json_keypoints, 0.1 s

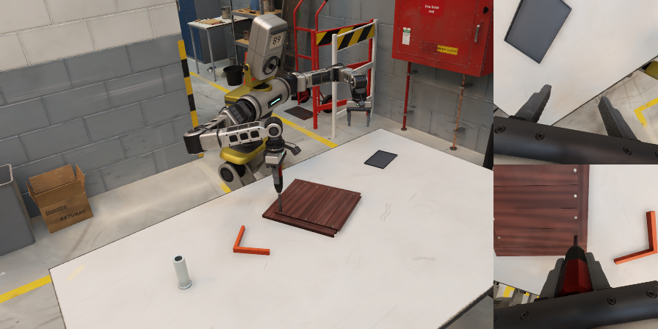R 352 -378 180, 0 0 -100, 27 -96 0, 32. L 399 271 139, 0 0 -100, -96 -29 0, 76. Base. Camera 1095 -1466 982, -55 68 -49, 81 58 -11
{"right": {"points": [351.7, -378.7, 299.8, 344.8, -353.3, 179.9, 359.1, -403.4, 179.8]}, "left": {"points": [399.0, 271.1, 258.5, 353.2, 257.4, 138.5, 445.1, 284.8, 138.6]}, "base": [0.0, 0.0, 0.000]}

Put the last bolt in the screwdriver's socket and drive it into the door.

{"right": {"points": [351.6, -379.0, 295.2, 349.2, -369.3, 175.2, 354.7, -388.6, 175.2]}, "left": {"points": [399.5, 270.6, 258.5, 353.5, 256.9, 138.6, 445.4, 284.4, 138.5]}}
